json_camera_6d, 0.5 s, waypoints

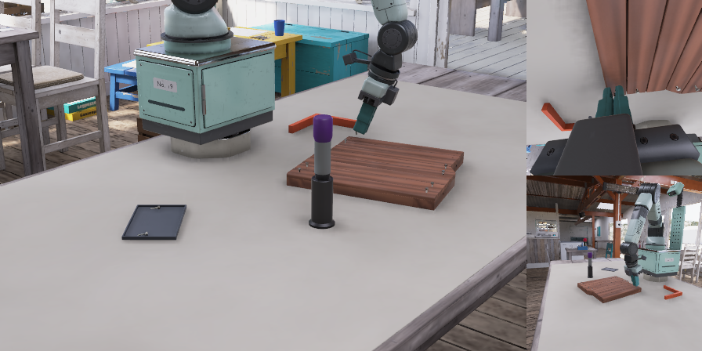R 226 -113 1825, -30 85 44, -39 31 -87, 6. Camera 583, -1 -94 -34
{"arm": {"position": [0.226, -0.113, 1.825], "rotation": [0.872, 0.428, -0.239, -0.390, 0.311, -0.867], "gripper": 0.006}}

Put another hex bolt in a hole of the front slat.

{"arm": {"position": [0.224, -0.111, 1.825], "rotation": [0.873, 0.425, -0.239, -0.390, 0.313, -0.866], "gripper": 0.000}}
